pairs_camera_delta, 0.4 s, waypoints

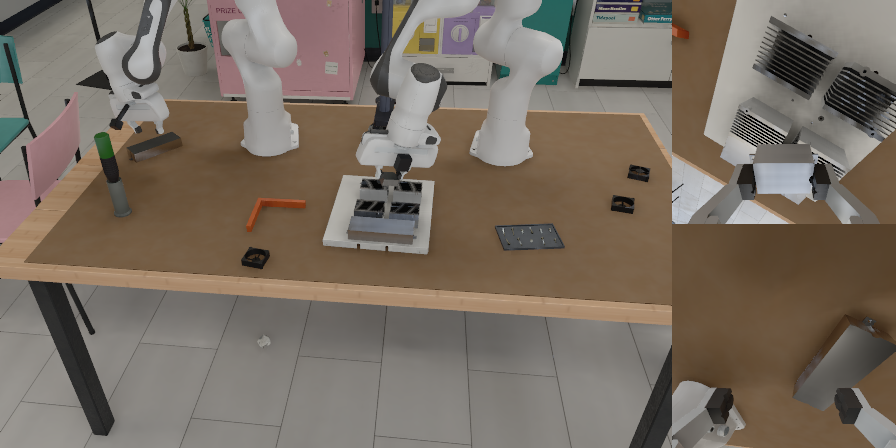R -559 -282 1826, 25 81 54, -84 -9 53, 80. L 135 -125 1539, -23 76 60, 93 0 36, 41. Camera 939, -3 -81 -59

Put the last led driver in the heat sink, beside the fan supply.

R: position x=-16 y=-15 z=+74 rotation rx=+4.8 ry=+9.8 rz=+20.3 | L: position x=+2 y=+11 z=+23 rotation rx=-4.6 ry=+23.8 rz=+3.2 grip=-8
